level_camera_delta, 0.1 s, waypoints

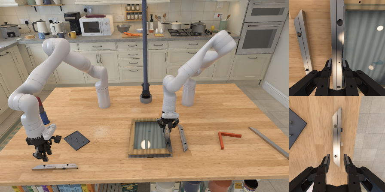R -493 694 603, 0 100 1, 3 1 -100, 36. L 125 732 816, -2 100 -1, -100 -2 -1, 23. Camera 798, -1 52 86, 100 2 0

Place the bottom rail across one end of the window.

R500511500500500500499 L500504500502500499477
